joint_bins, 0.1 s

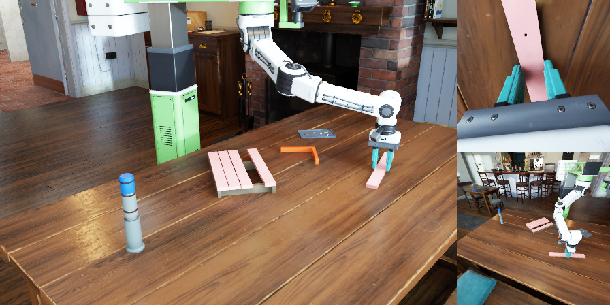R joints 55 75 -93 56 -101 79 97, 885 -226 19, -1 1 -100, -100 6 1, 34. Torso joints 369. Base. Camera 1016 -1699 625, -41 84 -36, 90 43 -3

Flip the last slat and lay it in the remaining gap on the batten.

129 130 129 130 129 130 129 0 128 128 128 128
